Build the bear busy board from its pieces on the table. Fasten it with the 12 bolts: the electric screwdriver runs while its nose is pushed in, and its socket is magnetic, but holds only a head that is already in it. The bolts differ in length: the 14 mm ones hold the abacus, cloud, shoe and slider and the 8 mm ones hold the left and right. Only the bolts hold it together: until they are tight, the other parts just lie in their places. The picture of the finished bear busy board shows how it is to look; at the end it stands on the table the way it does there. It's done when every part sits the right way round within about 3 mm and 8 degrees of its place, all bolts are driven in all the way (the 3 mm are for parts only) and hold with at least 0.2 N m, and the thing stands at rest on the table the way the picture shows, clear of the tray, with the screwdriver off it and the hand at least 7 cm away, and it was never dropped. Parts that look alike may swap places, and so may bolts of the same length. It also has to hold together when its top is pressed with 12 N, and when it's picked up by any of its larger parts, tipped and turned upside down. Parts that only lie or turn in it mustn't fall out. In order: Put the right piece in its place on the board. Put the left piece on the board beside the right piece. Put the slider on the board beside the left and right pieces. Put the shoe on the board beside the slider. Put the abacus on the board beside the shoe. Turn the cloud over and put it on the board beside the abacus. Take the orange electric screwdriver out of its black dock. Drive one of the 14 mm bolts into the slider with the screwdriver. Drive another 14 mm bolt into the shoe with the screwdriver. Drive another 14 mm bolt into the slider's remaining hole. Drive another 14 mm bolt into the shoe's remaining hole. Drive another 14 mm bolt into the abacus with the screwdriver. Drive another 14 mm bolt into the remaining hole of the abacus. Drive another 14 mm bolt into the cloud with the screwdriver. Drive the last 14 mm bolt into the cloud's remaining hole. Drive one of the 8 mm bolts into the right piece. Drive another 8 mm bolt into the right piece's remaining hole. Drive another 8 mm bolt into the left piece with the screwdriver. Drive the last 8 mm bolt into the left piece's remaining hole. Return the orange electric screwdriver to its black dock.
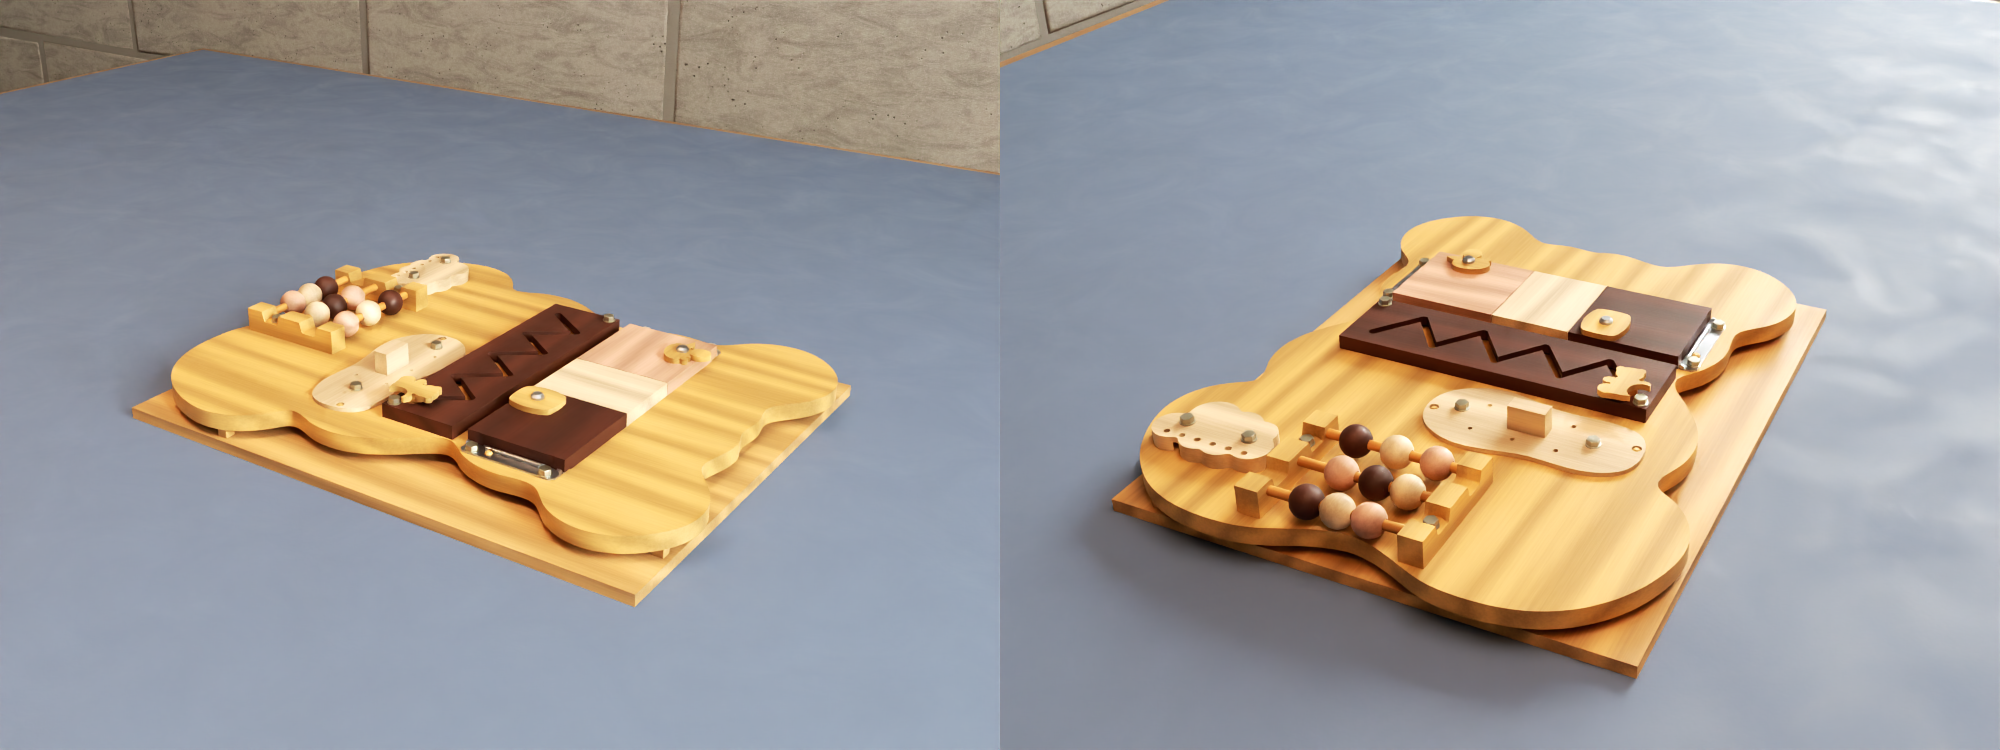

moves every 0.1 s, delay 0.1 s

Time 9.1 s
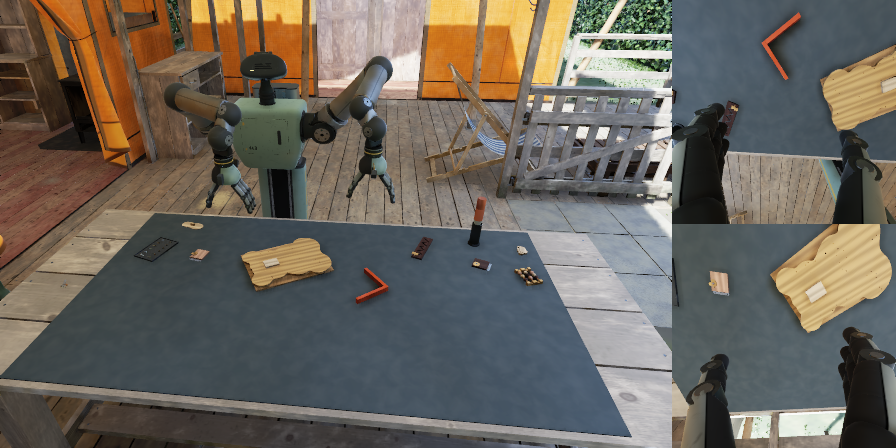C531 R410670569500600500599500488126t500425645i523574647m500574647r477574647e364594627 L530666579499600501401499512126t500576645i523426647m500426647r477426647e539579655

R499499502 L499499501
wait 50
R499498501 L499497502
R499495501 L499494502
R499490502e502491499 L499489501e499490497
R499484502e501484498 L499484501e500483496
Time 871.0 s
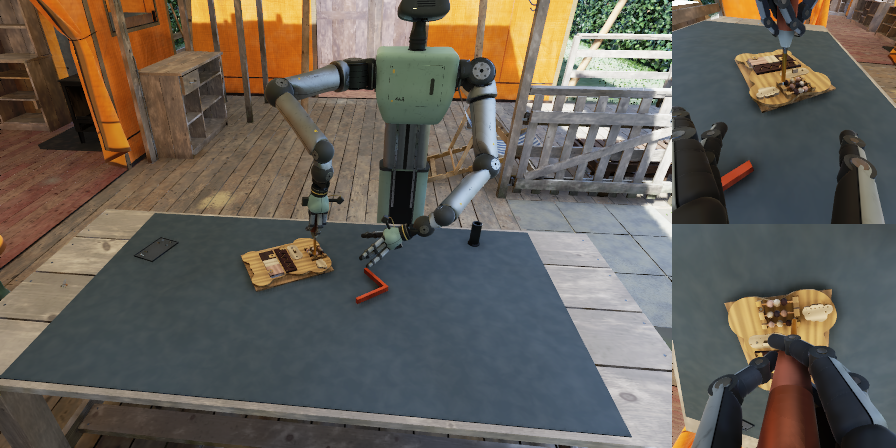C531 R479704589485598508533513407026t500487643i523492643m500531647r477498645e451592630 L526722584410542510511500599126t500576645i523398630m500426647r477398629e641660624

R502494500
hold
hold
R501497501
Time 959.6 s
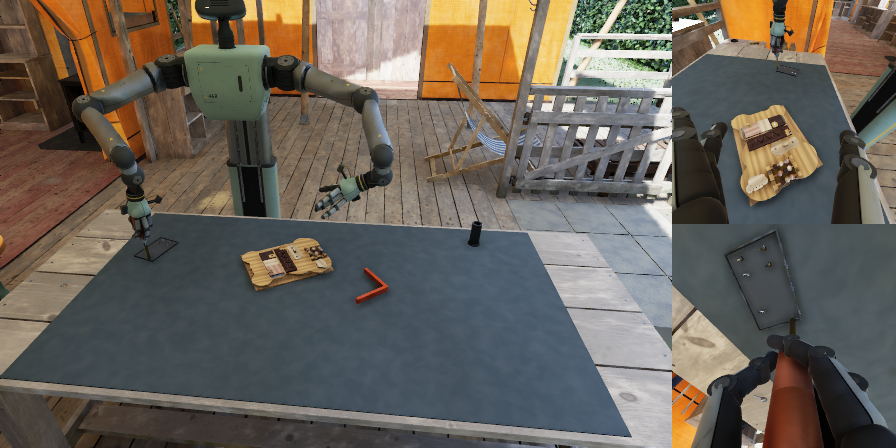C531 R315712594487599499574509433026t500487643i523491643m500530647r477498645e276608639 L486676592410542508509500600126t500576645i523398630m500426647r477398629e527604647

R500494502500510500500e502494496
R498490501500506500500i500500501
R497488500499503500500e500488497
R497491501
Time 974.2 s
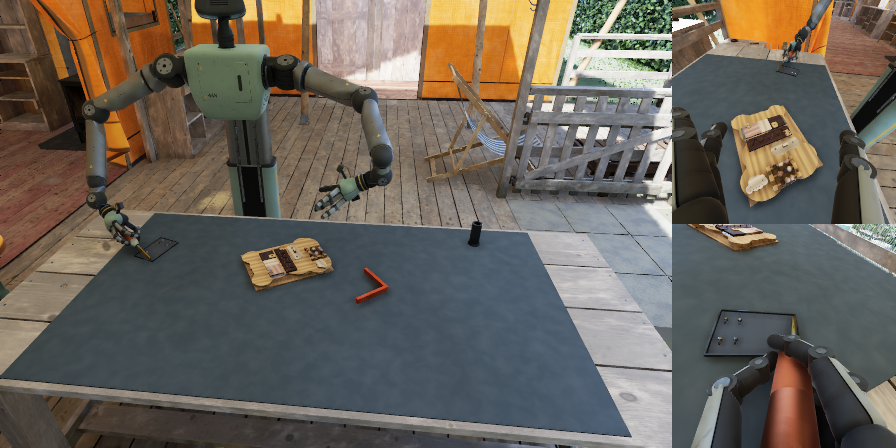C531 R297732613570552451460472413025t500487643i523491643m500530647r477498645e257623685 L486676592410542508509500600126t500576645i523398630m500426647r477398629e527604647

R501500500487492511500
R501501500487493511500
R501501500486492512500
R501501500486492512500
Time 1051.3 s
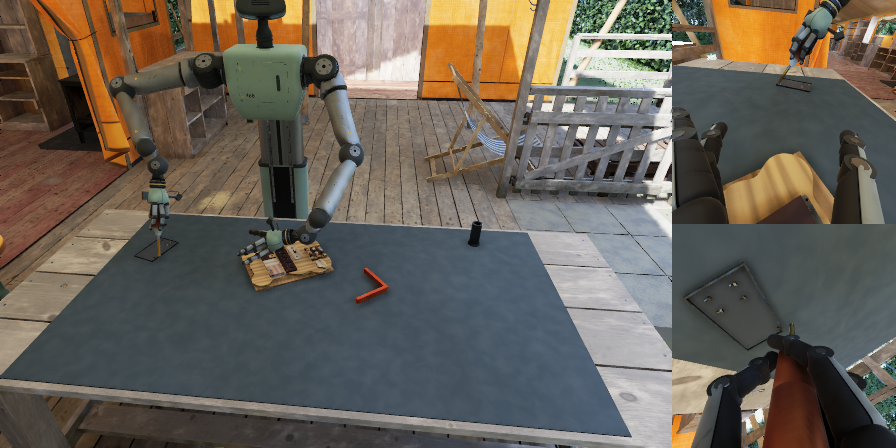C531 R326715611496585448558460429024t500487643i523491643m500528648r477499645e288603692 L416721589403521510511500599126t500576645i523398630m500426647r477398629e515652634

R504506518486538475500
R503506517486536474500e502509504
R503506517485535472500
R504506517485534470500
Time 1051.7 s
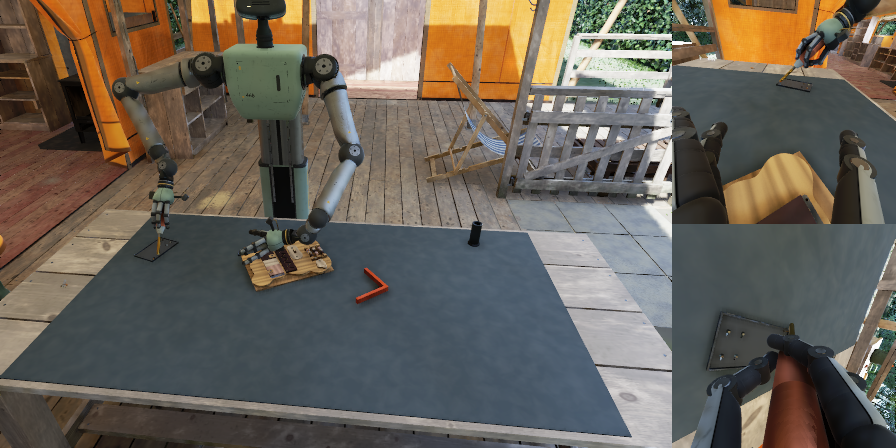C531 R327718618494574434492433426024t500487643i523491643m500528648r477499645e289606695 L416721589403521510511500599126t500576645i523398630m500426647r477398629e515652634

R503507518485532469500
R504506518484531468500
R503505517485529469500
R503504516486526468500r500498499e509526499
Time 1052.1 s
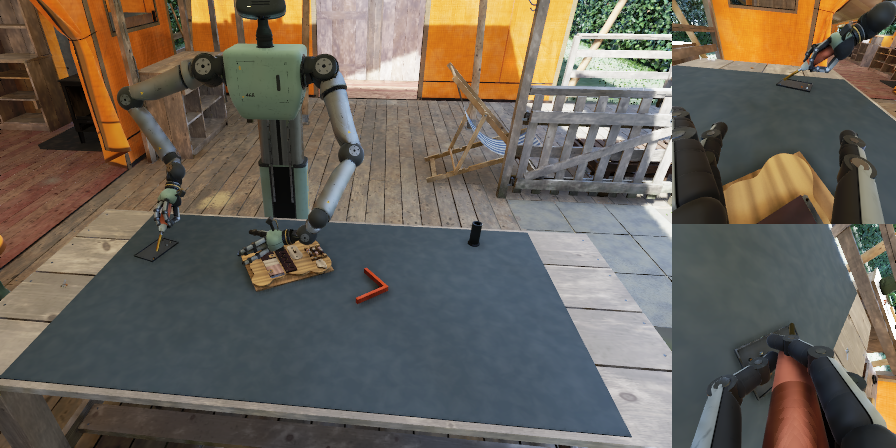C531 R328721625492561421431440460024t500487643i523491643m500528648r477498645e291616697 L416721589403521510511500599126t500576645i523398630m500426647r477398629e515652634

R503504515485525466500
R503505513486523467500
R503507512489518472500
R502508509491513480500
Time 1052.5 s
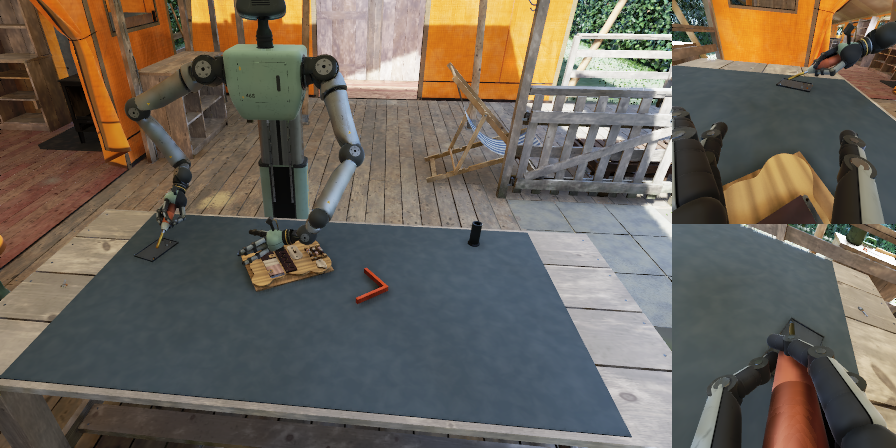C531 R329724630491549413403477497024t500487642i523491643m500528648r477499645e296628698 L416721589403521510511500599126t500576645i523398630m500426647r477398629e515652634

R501507506495507490500
R501504503498503496500i500499499
hold
hold
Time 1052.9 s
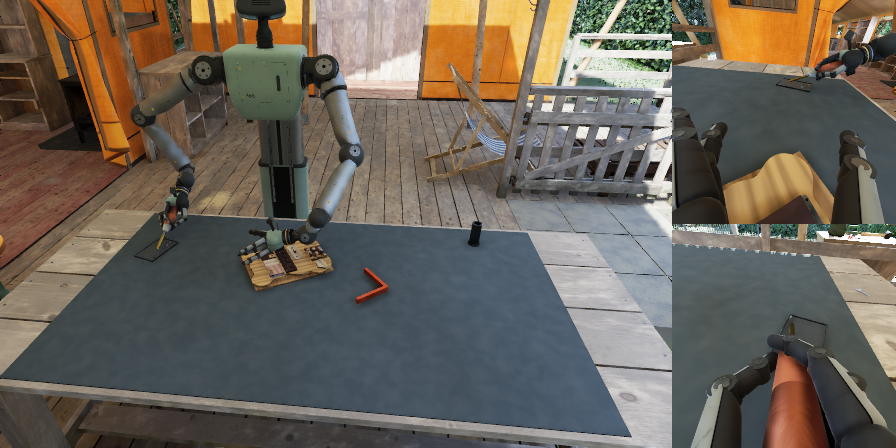C531 R329726632490545411401487505024t500487642i523491643m500529648r477499645e298632698 L416721589403521510511500599126t500576645i523398630m500426647r477398629e515652634

hold
hold
hold
hold
L501499501
hold
R501499501
hold
hold
hold
hold
hold
hold
hold
hold
hold
hold
hold
hold
Ri500500501
hold
hold
Ri500499499
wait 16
R501499499
R501500496499500501500
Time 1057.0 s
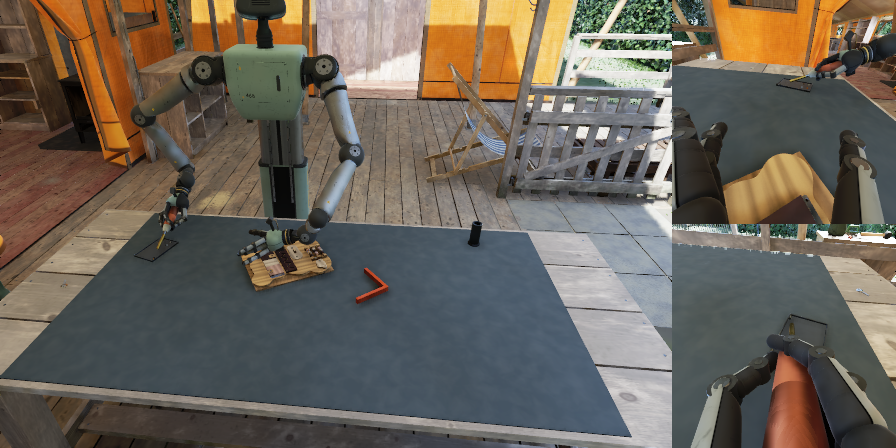C531 R329727632490545411401487505024t500487642i523491643m500529648r477499645e299632698 L416721589403521510511500599126t500576645i523398630m500426647r477398629e515652634

R501501492498499501500
R502502490497499501500
R501503490
R500504492498500500500
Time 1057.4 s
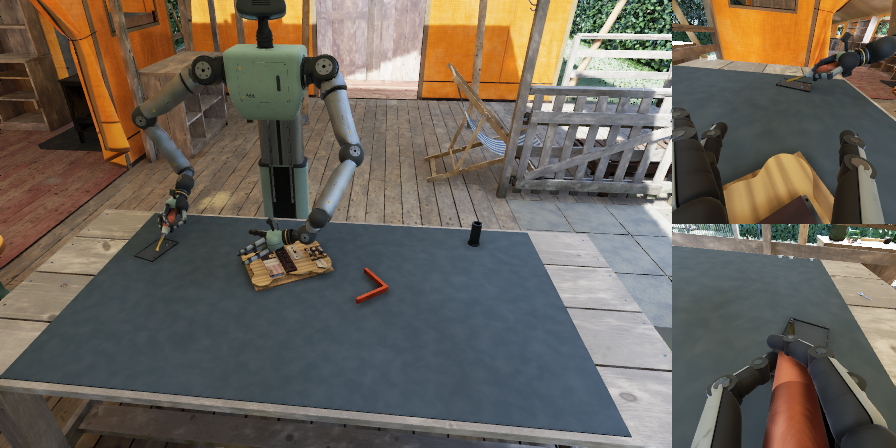C531 R329728628490542410401486504024t500487642i523491643m500529648r477499645e300635697 L416721589403521510511500599126t500576645i523398630m500426647r477398629e515652634

R500504493
R500505496
R500504497
R501502498
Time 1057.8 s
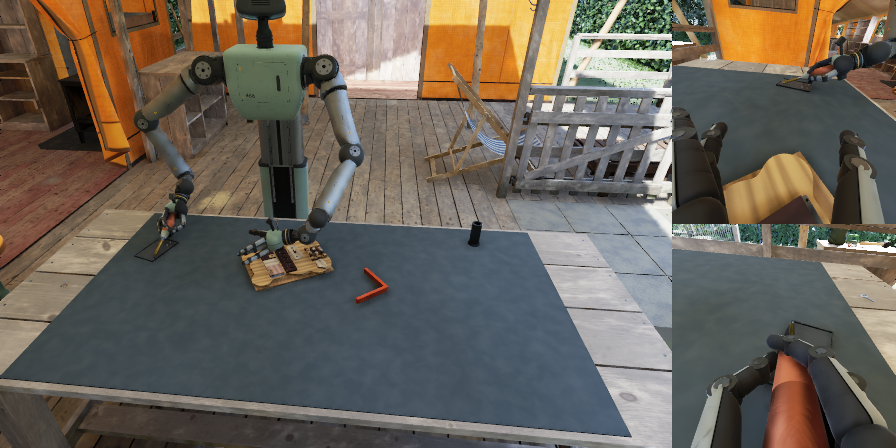C531 R328731625491541409401486504024t500487642i523491643m500529648r477499645e302637696 L416721589403521510511500599126t500576645i523398630m500426647r477398629e515652634

R502499497
R503498496
R502498496
R501499497
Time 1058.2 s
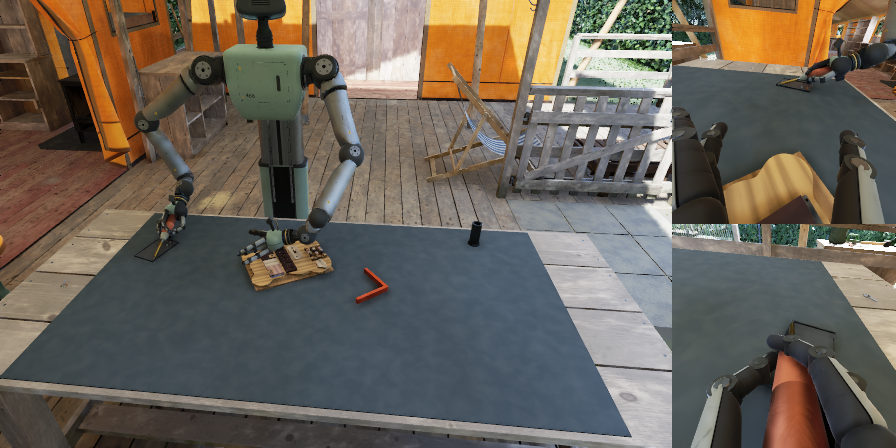C531 R329731623490541409401486504024t500487642i523491643m500529648r477499645e302637695 L416721589403521510511500599126t500576645i523398630m500426647r477398629e515652634

hold
hold
hold
hold
hold
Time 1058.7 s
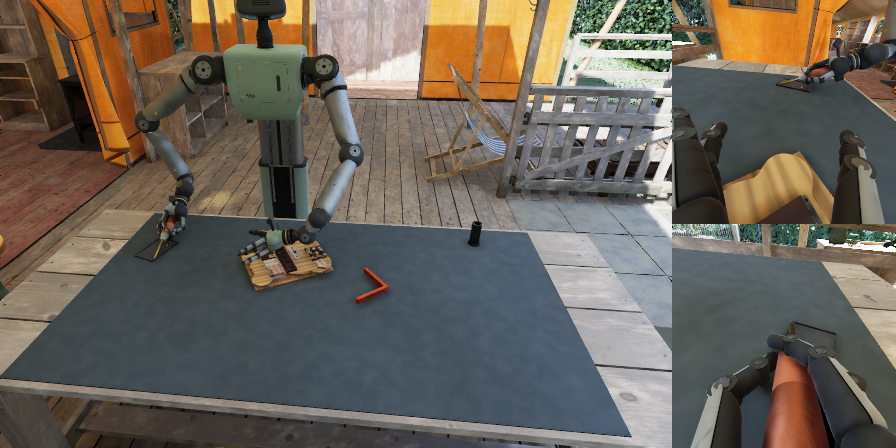C531 R329731622490541409401486504024t500487642i523491643m500529647r477499645e302638695 L416721589403521510511500599126t500576645i523398630m500426647r477398629e515652634

hold
Rt500525485
hold
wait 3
R501499499500498503500
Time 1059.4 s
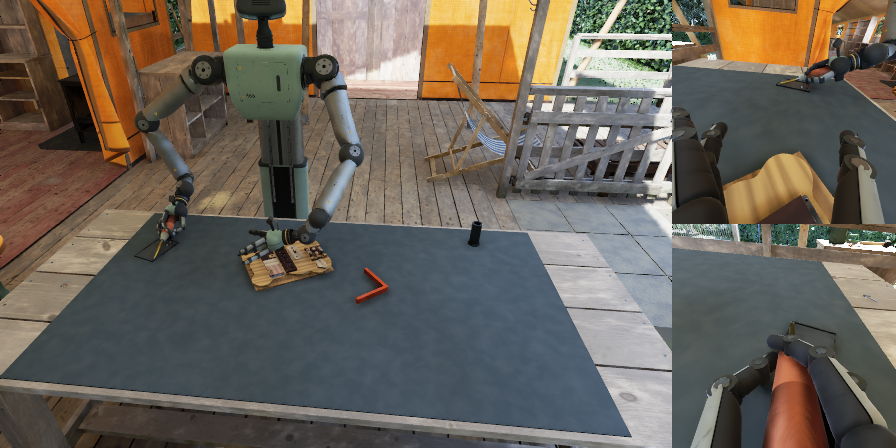C531 R329731622490541409401486504024t500487642i523491643m500529647r477499645e302638695 L416721589403521510511500599126t500576645i523398630m500426647r477398629e515652634

R501499499501495509500
R501500499503493514500
R500500499503493516500
R500500500503492517500
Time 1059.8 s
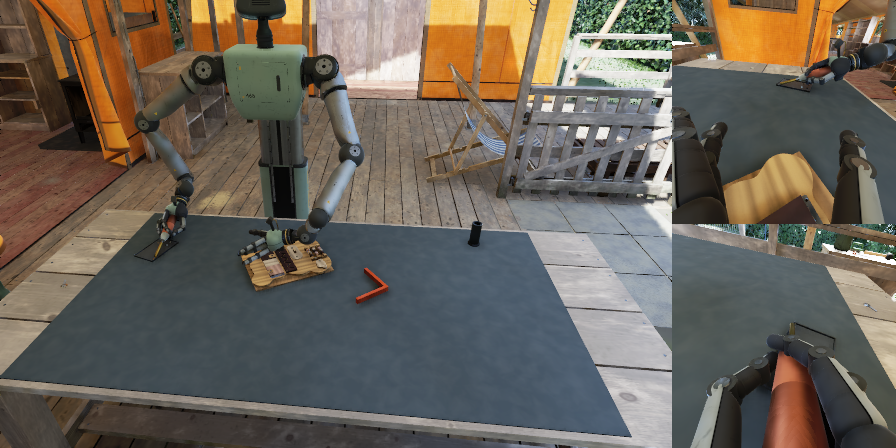C531 R329731622491542410404471497024t500487642i523491643m500529647r477499645e302637695 L416721589403521510511500599126t500576645i523398630m500426647r477398629e515652634

R500500500503492517500
R500500502503492517500
R501500502503493517500
R501501501503493517500
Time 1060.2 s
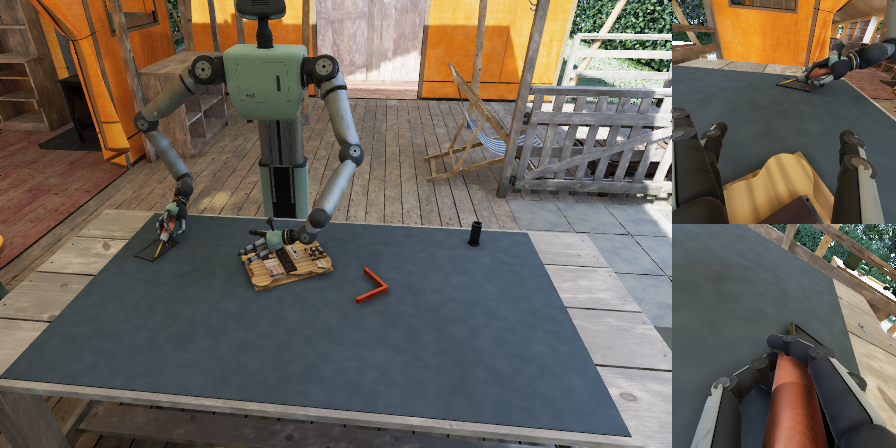C531 R328732622491543410416448484024t500487642i523491643m500529647r477499645e302637694 L416721589403521510511500599126t500576645i523398630m500426647r477398629e515652634

R500501500503492517500
R499501500503492517500
R499500500503493516500
R500500500503493516500
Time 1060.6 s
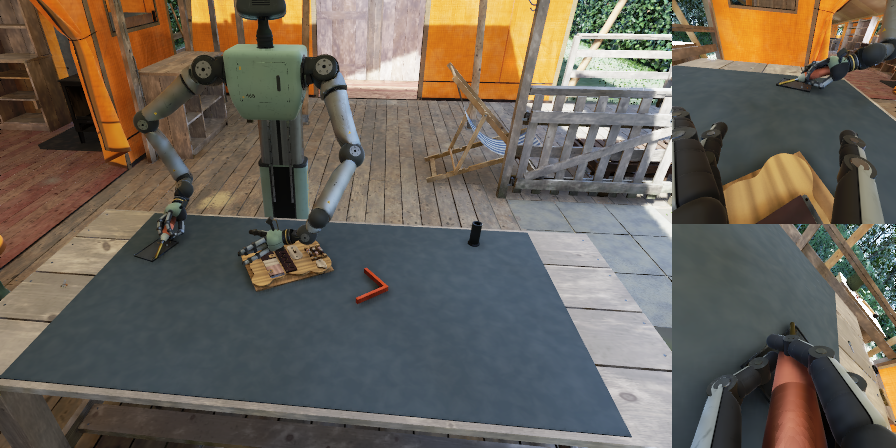C531 R328733622490544411434430473024t500487642i523491643m500529647r477499645e302637693 L416721589403521510511500599126t500576645i523398630m500426647r477398629e515652634

R500500500503493517500
R500500501503493517500m500469488
R499500501503493517500
R499500500502495512500
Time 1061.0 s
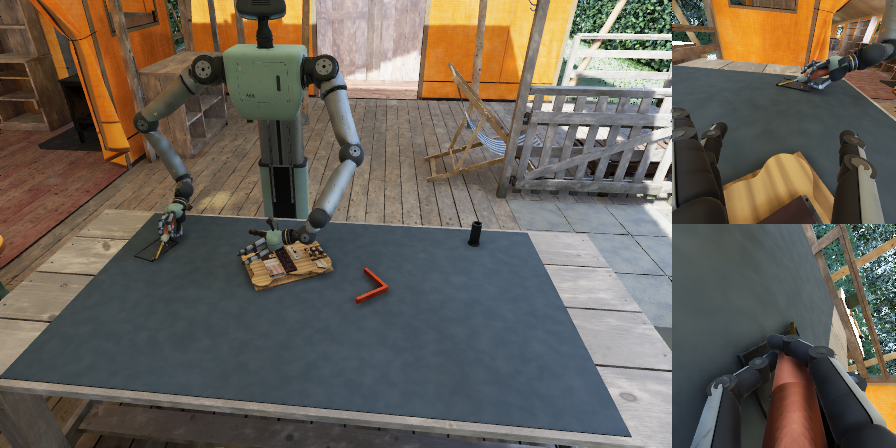C531 R328734622489545411458417464024t500487642i523491643m500529647r477499645e302637693 L416721589403521510511500599126t500576645i523398630m500426647r477398629e515652634

R500500499500500499500
R501499499499505488500
R501498499498508484500
R501498499498508483500
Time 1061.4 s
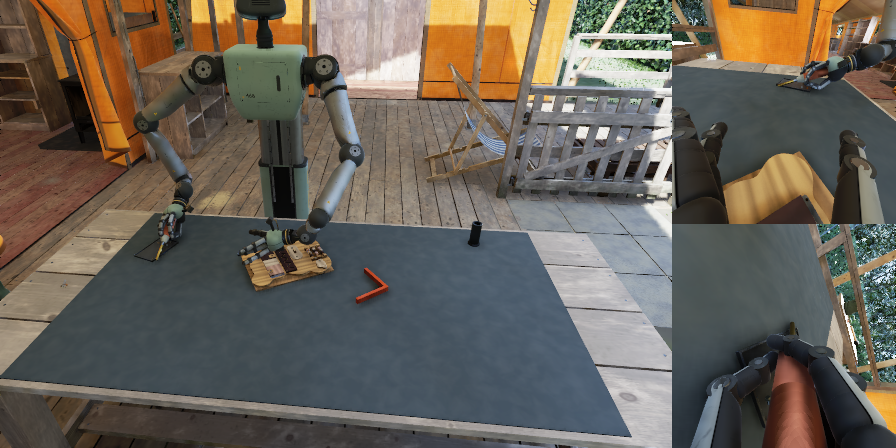C531 R328734621489545411453419465024t500487642i523491643m500529647r477499645e302637693 L416721589403521510511500599126t500576645i523398630m500426647r477398629e515652634

R501498498498508484500
R501498498498508484500
R502499499498508483500
R501498499498508484500
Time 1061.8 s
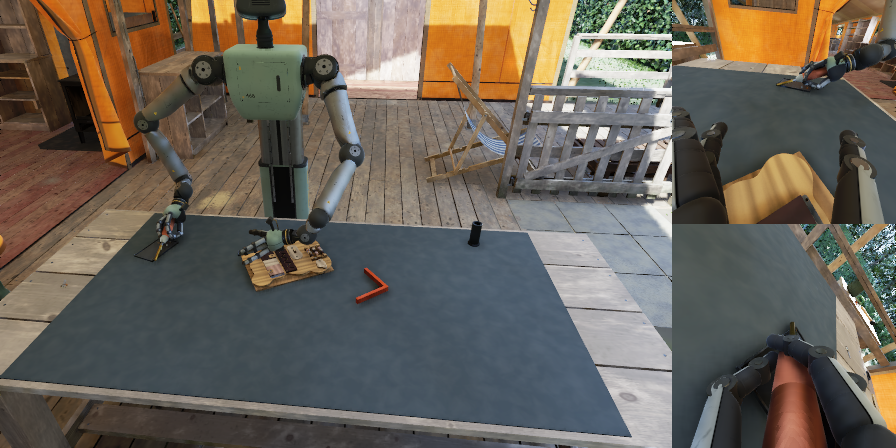C531 R328734620490544411430433475024t500487642i523491643m500529647r477499645e302638694 L416721589403521510511500599126t500576645i523398630m500426647r477398629e515652634

R501498499498508484500
R501498499498508484500
R501498499498508484500
R500498499498508483500
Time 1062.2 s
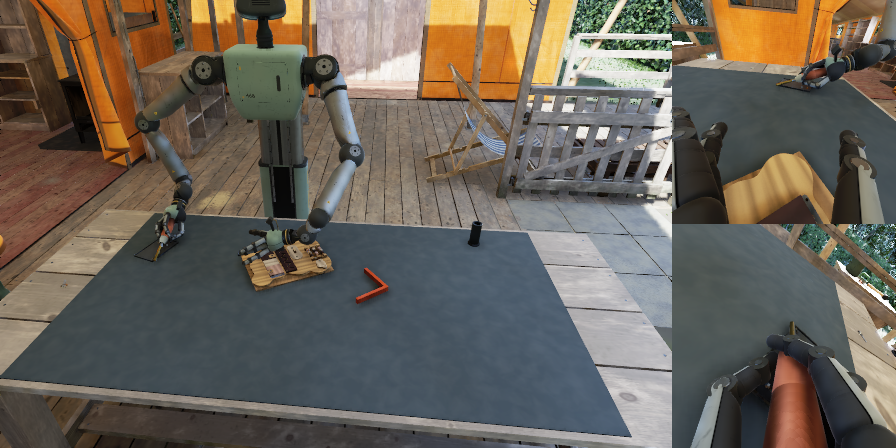C531 R328733619491543410413452486024t500487642i523491643m500529647r477499645e303638696 L416721589403521510511500599126t500576645i523398630m500426647r477398629e515652634

R500498499498508483500
R500498499498508484500
R500499499498508484500
R500499499498507486500
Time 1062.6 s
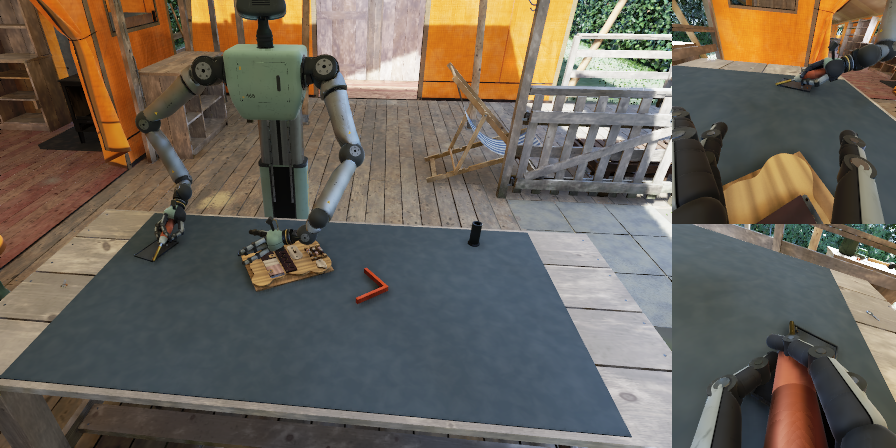C531 R328733618491541409403476498024t500487642i523491643m500529647r477499645e303639697 L416721589403521510511500599126t500576645i523398630m500426647r477398629e515652634

R500499499499504493500
Rr500497499
R500499500501501500500
hold
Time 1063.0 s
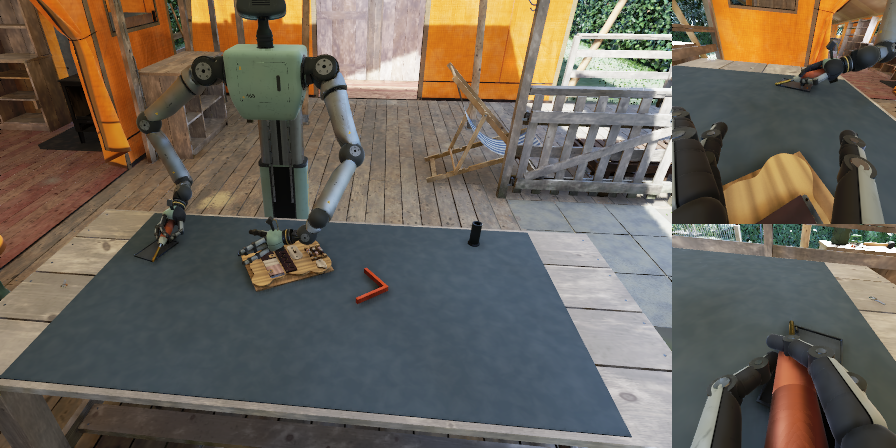C531 R328733617491540409401486503024t500487642i523491643m500529647r477499645e303639697 L416721589403521510511500599126t500576645i523398630m500426647r477398629e515652634

hold
hold
Re525517587
hold
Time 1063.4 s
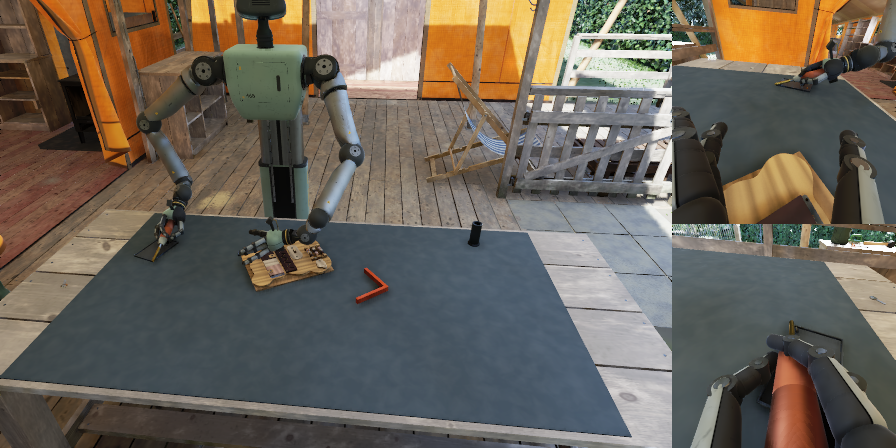C531 R330734616492541409401487503024t500487642i523491643m500529647r477499645e304641701 L416721589403521510511500599126t500576645i523398630m500426647r477398629e515652634

hold
hold
Rr500496498
R496496502
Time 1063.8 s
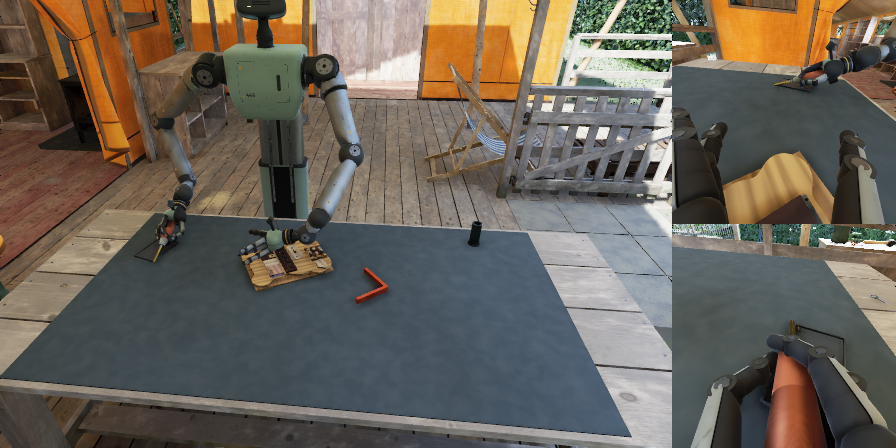C531 R328733617491541409401486504024t500487642i523491643m500529647r477499646e310643719 L416721590403521510511500599126t500576645i523398630m500426647r477398629e515652634

R501498501
R501498503
R501496506
R501495508
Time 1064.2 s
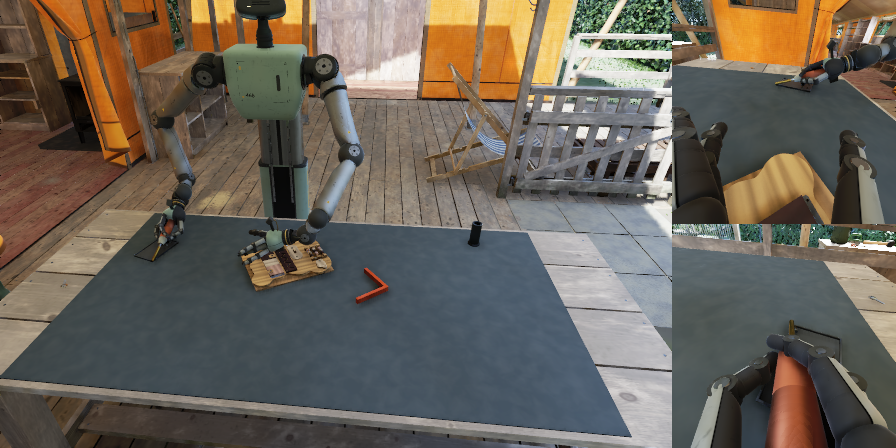C531 R328733618491541409401486503024t500487642i523491643m500529647r477499645e309642720 L416721589403521510511500599126t500576645i523398630m500426647r477398629e515652634

R501494508
R501493508
R501493508
R501493507
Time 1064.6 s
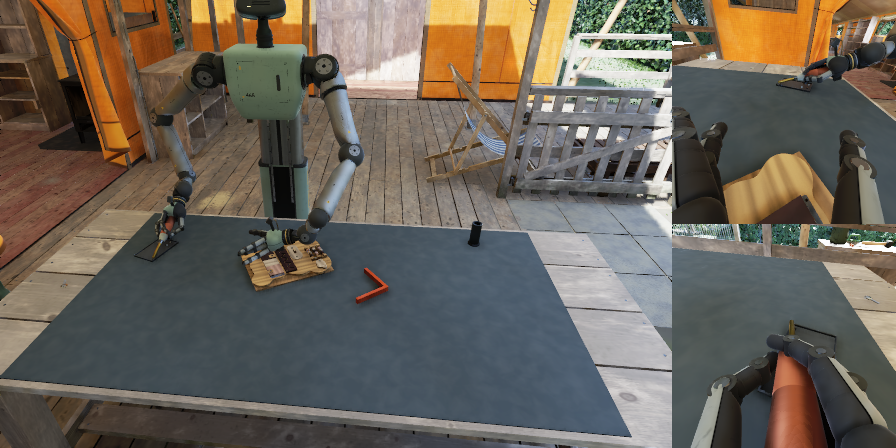C531 R328731622491541409401486504024t500487642i523491643m500529647r477499645e308640721 L416721589403521510511500599126t500576645i523398630m500426647r477398629e515652634

R501491507
R501488507501500502500
R501484505503498505500
R499481501507494511500
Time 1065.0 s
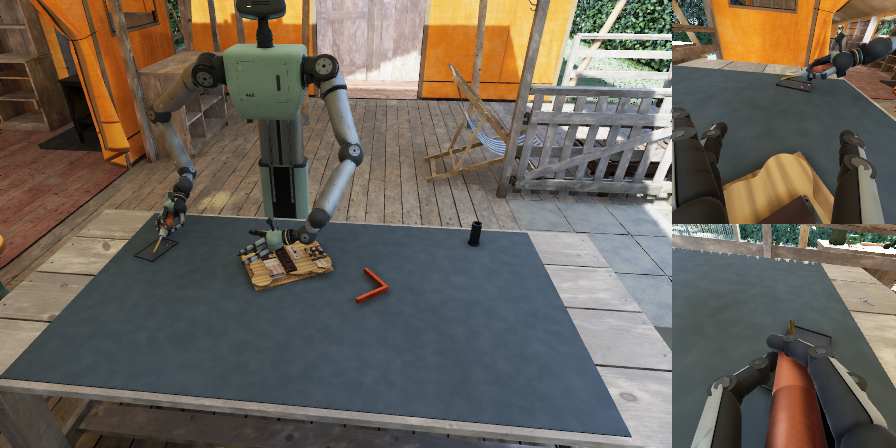C531 R328726624490543410402483502024t500487642i523491643m500529647r477499645e305636722 L416721589403521510511500599126t500576645i523398630m500426647r477398629e515652634

R497481494513489520500
R496481488518484526500
R495482486520480528500
R495483485520478527500
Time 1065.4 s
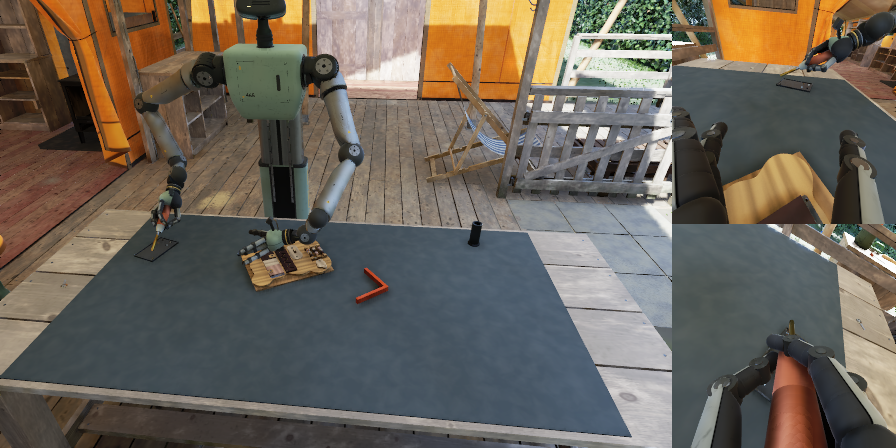C531 R326719620491561421416453473024t500487642i523491643m500529647r477499645e294621714 L416721589403521510511500599126t500576645i523398630m500426647r477398629e515652634

R496482484520475527500
R496481484520473526500
R496483486520473522500
R496484486519473519500r500496498
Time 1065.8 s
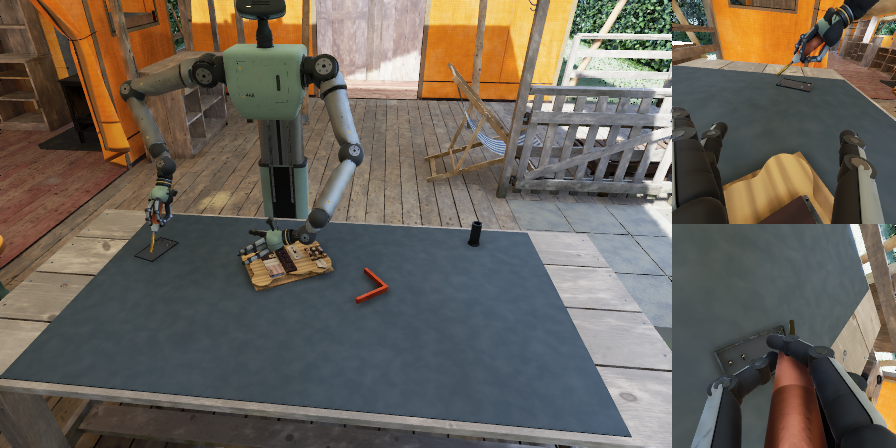C531 R324713613492579439458442430024t500487642i523491643m500529647r477499645e289608705 L416721589403521510511500599126t500576645i523398630m500426647r477398629e515652634

R496484486519472517500t500524486
R496484486520470516500
R495483485521467515500
R495483484521465513500
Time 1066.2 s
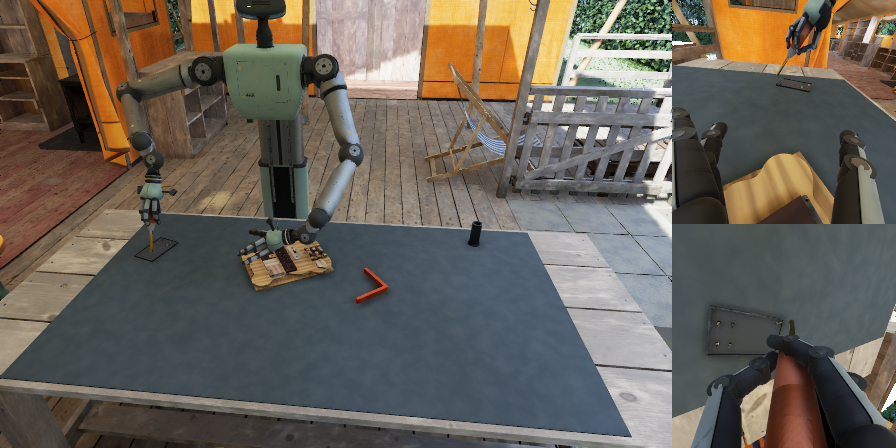C531 R321706607493592461509462408024t500487642i523491643m500529647r477499645e290612696 L416721589403521510511500599126t500576645i523398630m500426647r477398629e515652634

R495484482521464510500e515525452
R496485482522464507500
R498486485518469504500e515508449
R501488489514476502500e509489457
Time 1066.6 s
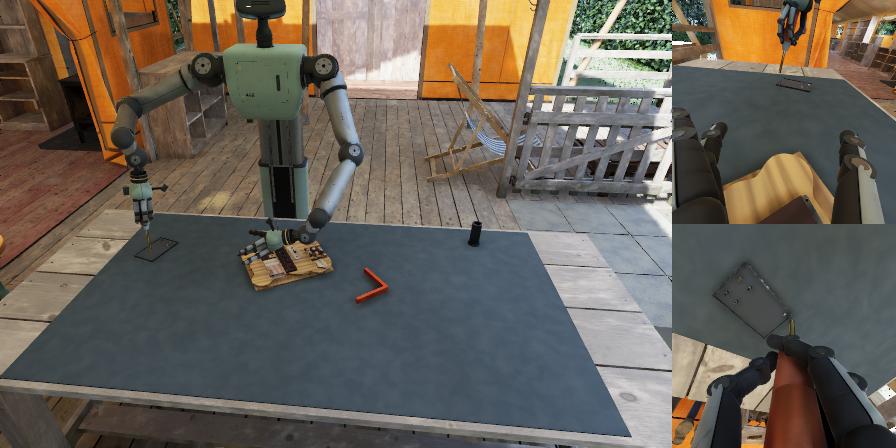C531 R318701600495599487559492420024t500487642i523491643m500529647r477499645e296619676 L416721589403521510511500599126t500576645i523398630m500426647r477398629e515652635

R500489492512479501500e506476460
R499490492510482500500e506473465
R499492494508485500500e506477471
R500494496505490500500
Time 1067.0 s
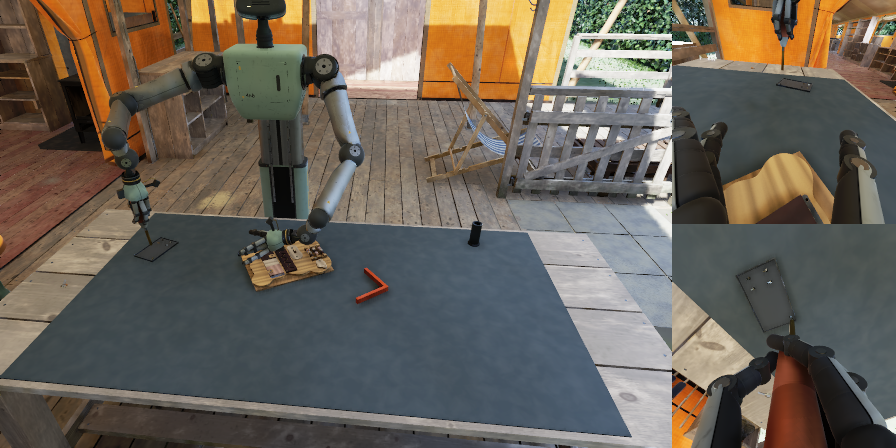C531 R317698597497600502579504439024t500487642i523491643m500529647r477499645e298608662 L416721589403521510511500599126t500576645i523398630m500426647r477398629e515652635

Rm500468488
hold
hold
hold
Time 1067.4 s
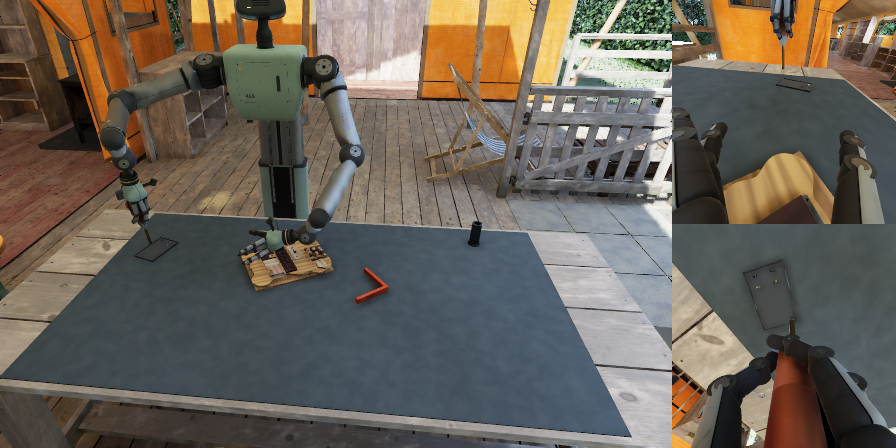C531 R317697597496600504581505442024t500487642i523491643m500529647r477499645e298608661 L416721589403521510511500599126t500576645i523398630m500426647r477398629e516652635

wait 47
Rt500524487
hold
hold
hold
hold
hold
Rr500496498
hold
hold
hold
hold
hold
hold
Rm500468487
hold
R501498501500502500500t500523487e501496497
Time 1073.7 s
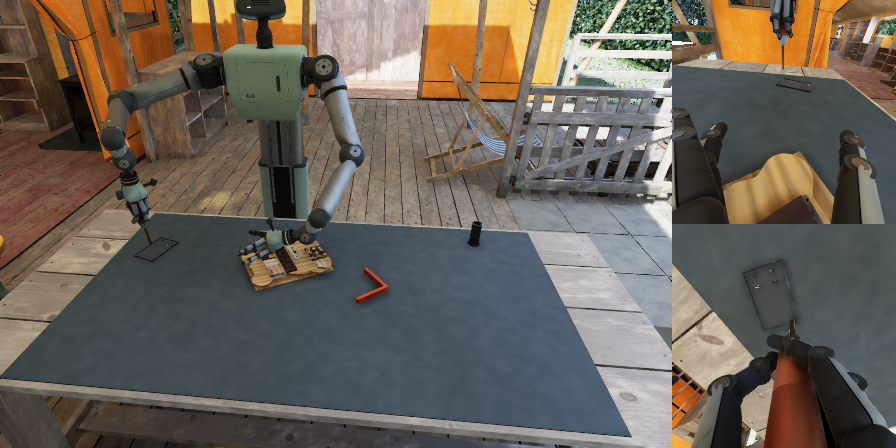C531 R317697596496600503581505442024t500488642i523491643m500529647r477499645e298608661 L416721589403521510511500599126t500576645i523398630m500426647r477398629e516652635

R502498502500505500500
R502499502499510501500e501496497
R501501503499517502500e501493496
R501502503498525503500e501490493
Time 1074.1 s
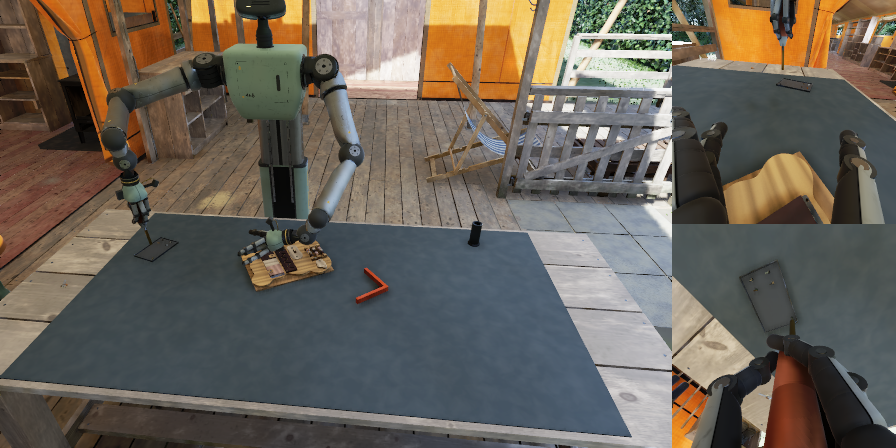C531 R317698597495600504571506430024t500487642i523491643m500529647r477499645e298605660 L416721589403521510511500599126t500576645i523398630m500426647r477398629e515651634

R503504503498532504500e502488490
R503507503498534505500e504489488
R502509502498530504500
R502510503498523503500e504502493
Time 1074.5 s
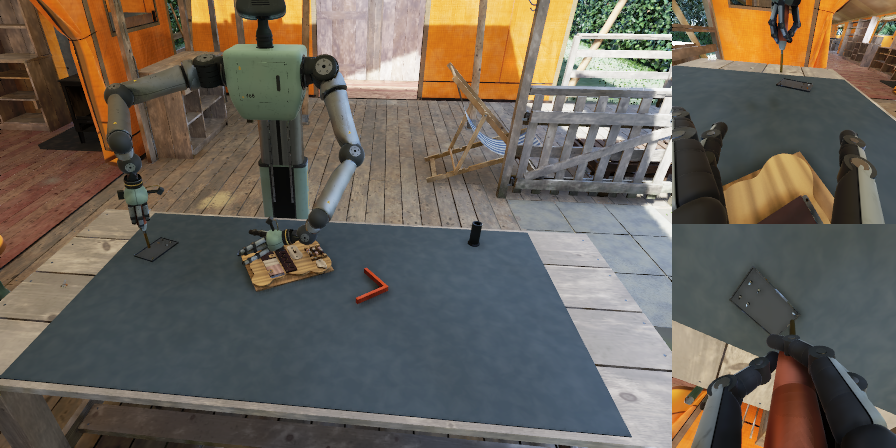C531 R317702597491599504530507405024t500487642i523491643m500529647r477499645e299602657 L416721589403521510511500599126t500576645i523398630m500426647r477398629e515652635

R501509503499514502500
R501507502499508501500
R501505501
R501502501
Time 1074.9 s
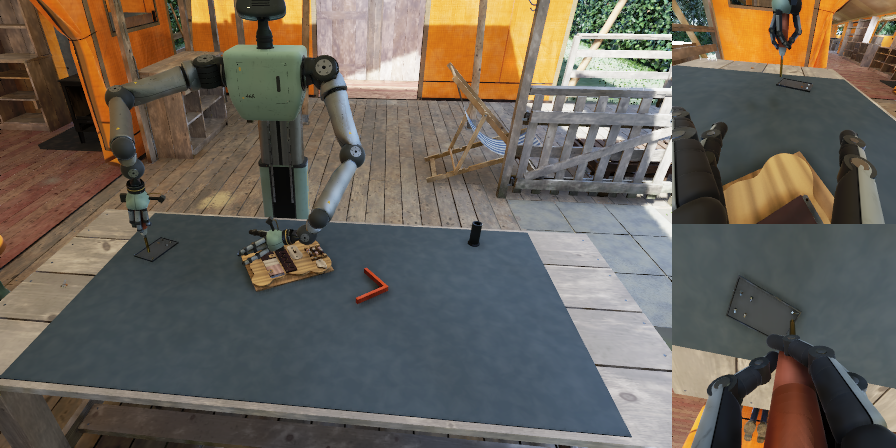C531 R317706598490599505516506401024t500487642i523491643m500529647r477499645e300603656 L416721589403521510511500599126t500576645i523398630m500426647r477398629e516653635

hold
hold
R501498501
hold
hold
hold
hold
hold
hold
hold
hold
hold
hold
hold
hold
Rm500467487
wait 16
R502498501
R503500501
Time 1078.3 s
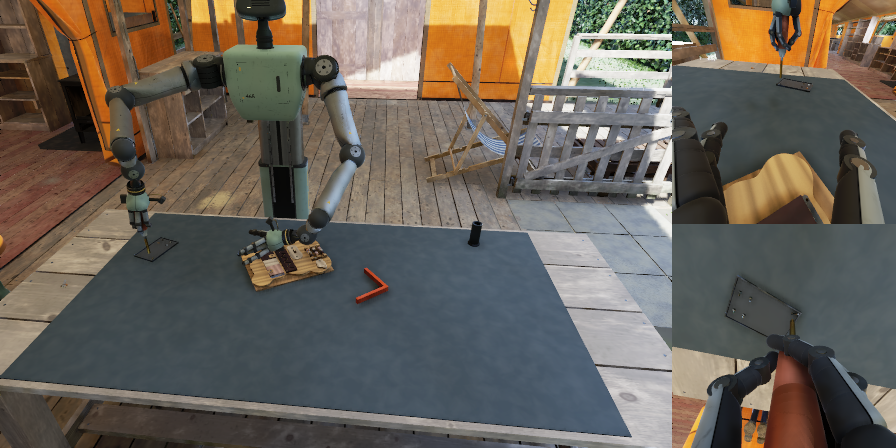C531 R317707598490599505516506401024t500487642i523491643m500529647r477499645e300603656 L416721589403521510511500599126t500576645i523398630m500426647r477398629e516653635

R504503501
R505507501r500496499
R506509501
R505507501
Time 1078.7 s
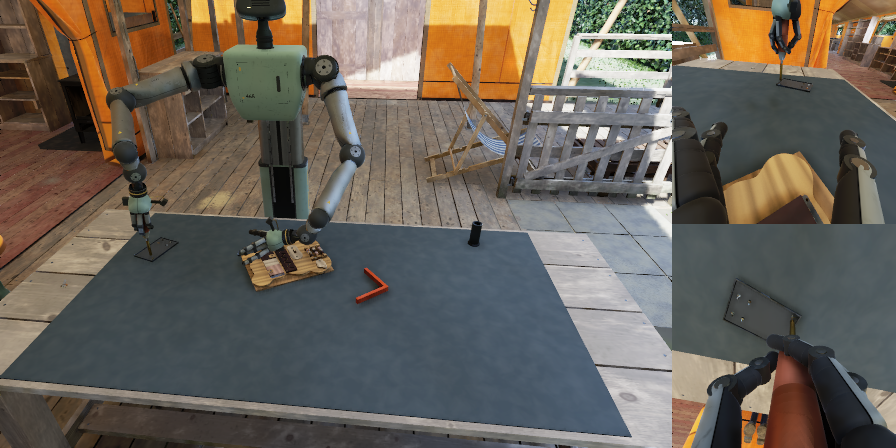C531 R319710598490599505516506401024t500487642i523491643m500529647r477499646e301605654 L416721589403521510511500599126t500576645i523398630m500426647r477398629e516653635

R503504502
R502502502r500495497
R501501502
Rt500523488
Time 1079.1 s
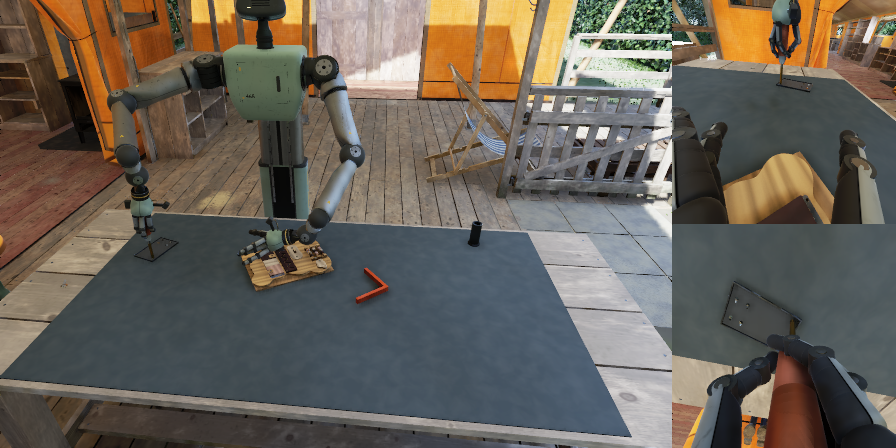C531 R320712598490599505516506401024t500487642i523491643m500529647r477498645e301606654 L416721589403521510511500599126t500576645i523398630m500426647r477398629e516653635

R501499501r500496498
hold
Rr500497499
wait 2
R501499501500498500500r500496498
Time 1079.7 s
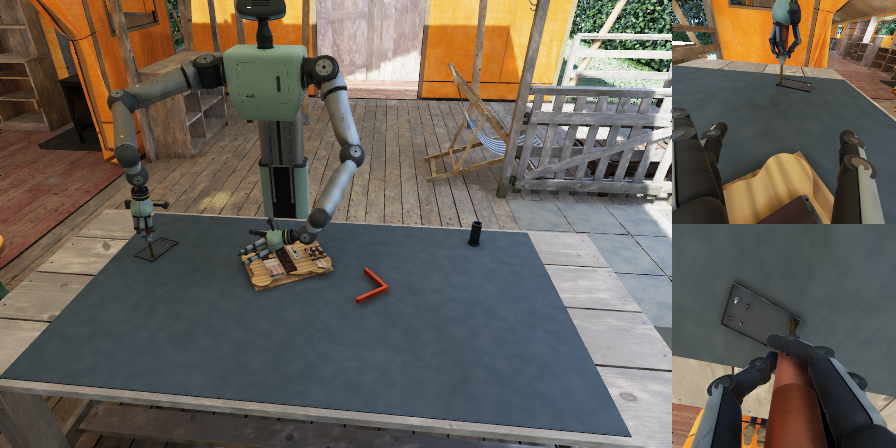C531 R320712598490599505516506401024t500487642i523491643m500529647r477499645e301606654 L416721589403521510511500599126t500576645i523398630m500426647r477398629e516653635

R502499502500496500500
R502499502500495500500
R503499501500495500500
R504499499500499500500
